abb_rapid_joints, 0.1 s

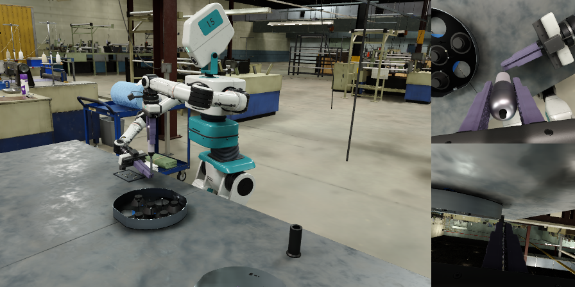R joints 53 24 -79 72 -42 56 -96, 418 85 834, -27 91 -32, -96 -29 0, 3. L joints 100 31 -87 107 -79 95 70, 413 98 1001, 1 -1 -100, -10 -99 0, 36. Torso joints 352. Base. Camera 932 1531 1409, -49 -83 -27, -86 50 3
T_ROB_R: MoveAbsJ [53.1,24.4,-79.4,71.6,-42.3,55.9,-96.5], vmax, fine, tool0;
T_ROB_R: g_MoveTo 3.3;
T_ROB_L: MoveAbsJ [100.4,31.4,-87.0,106.6,-79.1,95.3,70.5], vmax, fine, tool0;
T_ROB_L: g_MoveTo 35.6;
Set_torso [352.5];
Set_base [0.0,0.0,0.0];

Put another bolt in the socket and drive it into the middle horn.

T_ROB_R: MoveAbsJ [53.1,24.4,-79.4,71.4,-42.3,56.0,-96.5], vmax, fine, tool0;
T_ROB_R: g_MoveTo 21.6;
T_ROB_L: MoveAbsJ [100.5,31.4,-87.0,106.7,-79.2,95.4,70.7], vmax, fine, tool0;
T_ROB_L: g_MoveTo 0.4;
Set_base [-0.1,0.1,0.0];
